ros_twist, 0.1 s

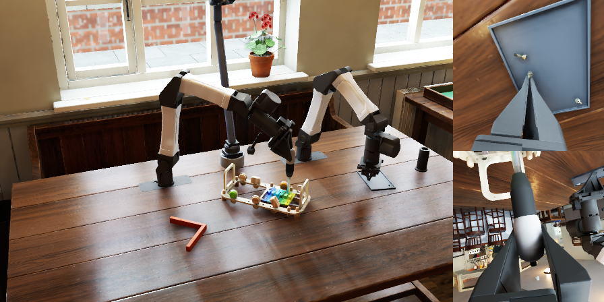R 350 80 184, 49 65 -57, -80 60 -1, 34. L 325 443 15, 0 0 -100, 65 76 0, 2. Camera 1708 -642 952, -84 30 -44, 34 94 -1

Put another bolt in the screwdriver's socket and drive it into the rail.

right_twist: {linear: {x: 0.000, y: 0.000, z: 0.005}, angular: {x: 0.00, y: 0.00, z: 0.00}}
right_gripper: {position: 0.024}
left_twist: {linear: {x: 0.000, y: -0.002, z: 0.004}, angular: {x: 0.00, y: 0.00, z: 0.00}}
left_gripper: {position: 0.000}
